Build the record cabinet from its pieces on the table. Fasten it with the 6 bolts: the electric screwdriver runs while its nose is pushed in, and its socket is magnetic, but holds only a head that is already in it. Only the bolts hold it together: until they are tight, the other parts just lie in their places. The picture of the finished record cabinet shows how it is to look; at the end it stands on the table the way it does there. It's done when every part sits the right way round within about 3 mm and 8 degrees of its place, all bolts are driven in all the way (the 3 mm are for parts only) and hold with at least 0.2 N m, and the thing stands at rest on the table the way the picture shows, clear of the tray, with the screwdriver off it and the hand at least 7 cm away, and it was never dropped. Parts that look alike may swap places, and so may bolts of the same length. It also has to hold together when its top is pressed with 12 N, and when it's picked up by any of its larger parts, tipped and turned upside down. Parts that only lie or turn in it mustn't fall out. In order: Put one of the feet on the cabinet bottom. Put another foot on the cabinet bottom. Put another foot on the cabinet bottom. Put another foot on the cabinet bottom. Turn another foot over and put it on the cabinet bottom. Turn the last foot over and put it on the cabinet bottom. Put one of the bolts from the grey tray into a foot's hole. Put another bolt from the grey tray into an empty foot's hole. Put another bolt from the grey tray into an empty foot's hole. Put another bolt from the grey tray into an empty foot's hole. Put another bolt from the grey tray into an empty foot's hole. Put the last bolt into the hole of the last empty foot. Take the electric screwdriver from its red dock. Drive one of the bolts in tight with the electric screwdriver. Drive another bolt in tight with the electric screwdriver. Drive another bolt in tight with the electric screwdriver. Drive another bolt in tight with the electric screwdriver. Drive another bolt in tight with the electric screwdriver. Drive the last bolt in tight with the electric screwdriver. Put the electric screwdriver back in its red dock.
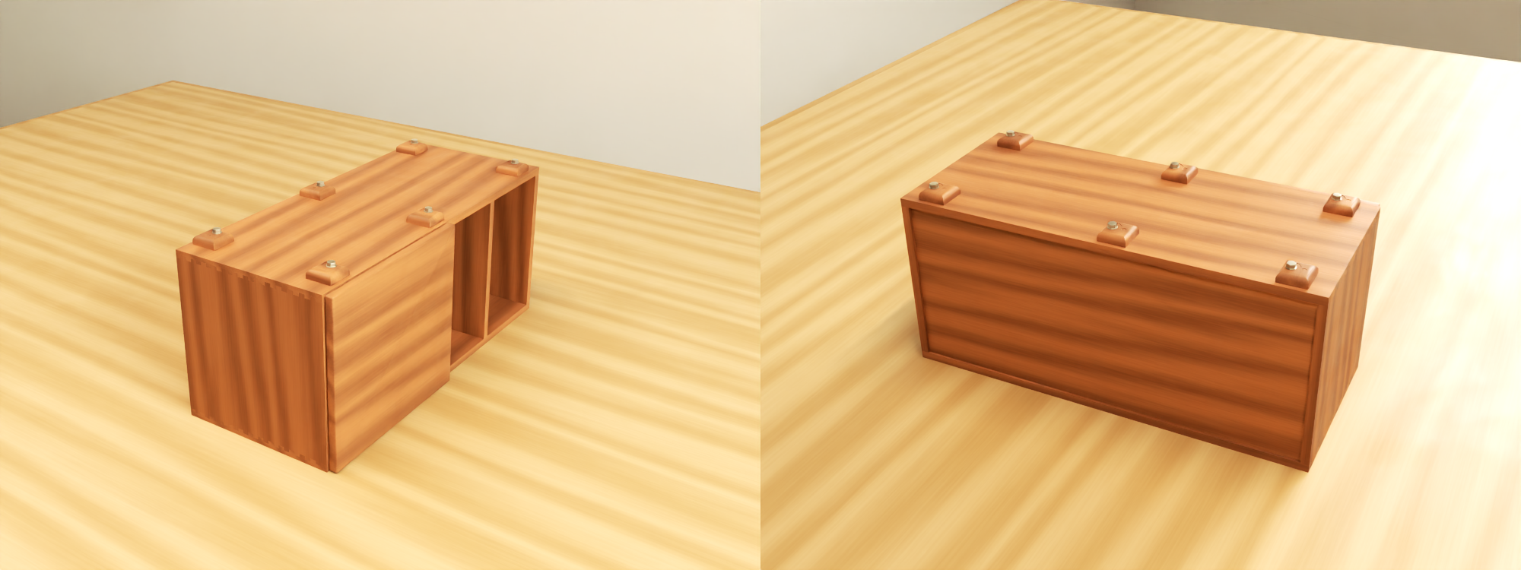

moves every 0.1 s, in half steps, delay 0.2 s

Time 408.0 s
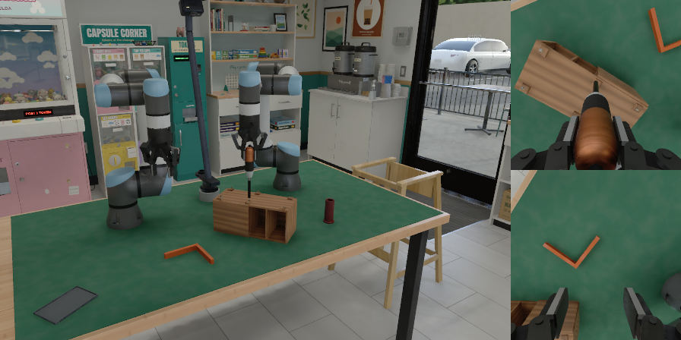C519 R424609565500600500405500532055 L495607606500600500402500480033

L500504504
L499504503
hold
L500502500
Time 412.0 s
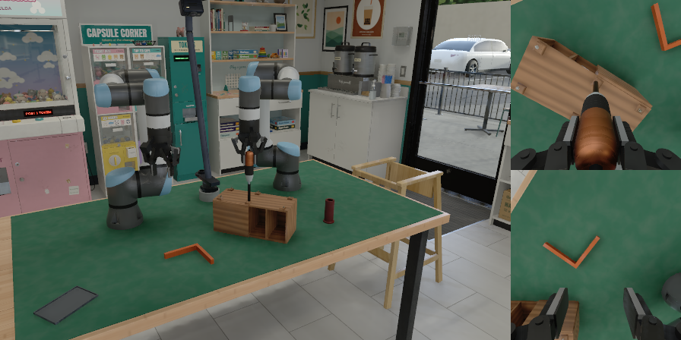C519 R424609565500600500405500532055 L495611608500600500402500480033

L501508502
hold
L500508500
hold
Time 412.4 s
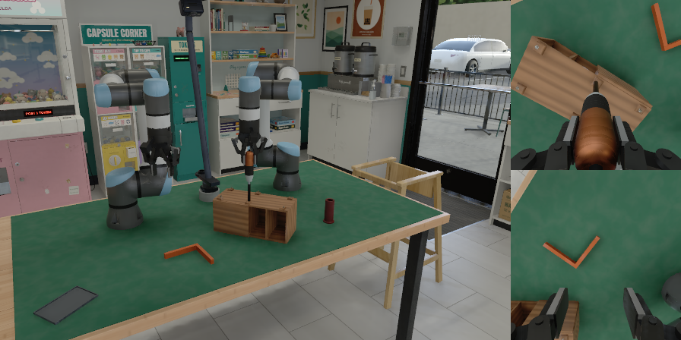C519 R424609565500600500405500532055 L495611608500600500402500480033

hold
L501508502
hold
L500510500
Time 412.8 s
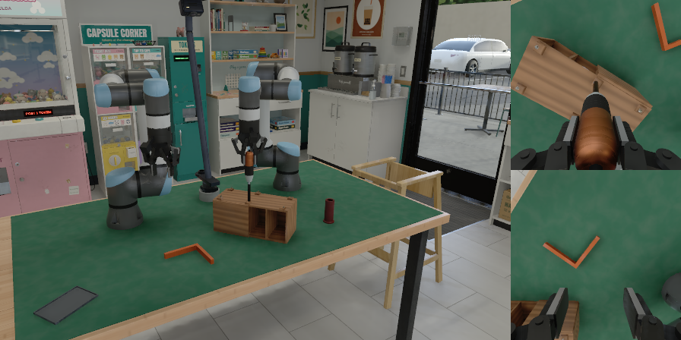C519 R424609565500600500405500532055 L495611608500600500402500480033

hold
hold
hold
hold
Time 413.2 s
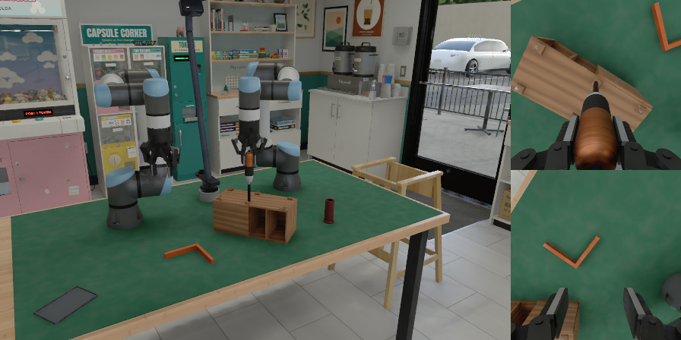C519 R424609565500600500405500532055 L495612608500600500402500480033

hold
hold
hold
L501510502
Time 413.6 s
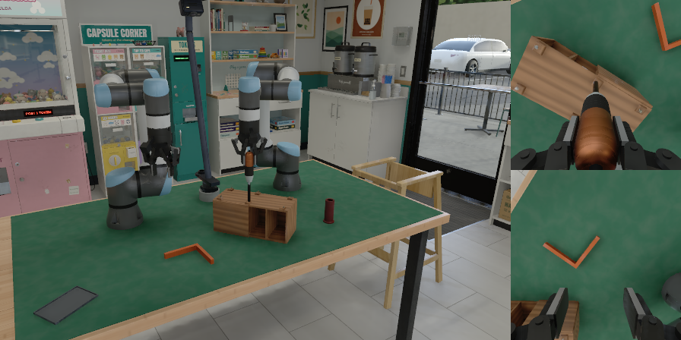C519 R424609565500600500405500532055 L495612608500600500402500480033

hold
hold
L500508500
hold
